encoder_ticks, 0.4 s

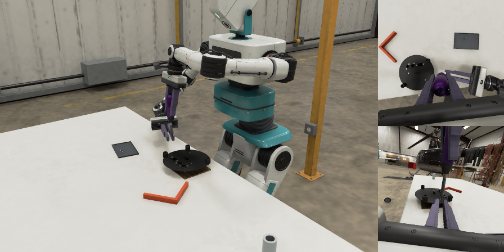R joints -8 54 -29 104 -37 43 -111, 364 -115 74, 29 95 -14, 96 -29 0, 12. L joints 98 -2 -89 97 -92 91 -79, 374 -89 210, 17 0 -99, 4 -100 1, 33. Torso joints 355. Base. Camera 1081 1237 751, -48 -79 -38, -85 52 -2
1962,2660,1721,3229,1622,2540,785,12,3164,2024,1034,3149,1005,3087,1154,33,355,0,0,2048

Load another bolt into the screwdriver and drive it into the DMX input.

1961,2672,1726,3229,1624,2543,790,15,3164,2047,1035,3171,1005,3087,1153,23,355,0,0,2048
